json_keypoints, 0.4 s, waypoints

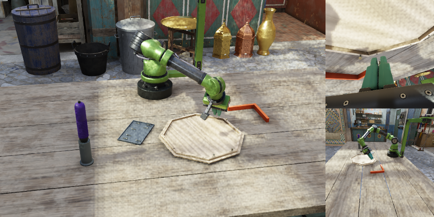R 317 214 817, -53 28 -80, -54 -84 6, 6. Camera 1481 -205 1527, -86 14 -50, 16 99 1
{"arm": {"points": [380.5, 180.7, 912.8, 324.1, 225.0, 815.7, 310.0, 203.0, 817.4]}}

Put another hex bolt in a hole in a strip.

{"arm": {"points": [380.4, 183.9, 897.6, 321.4, 226.5, 801.7, 310.9, 209.4, 802.7]}}
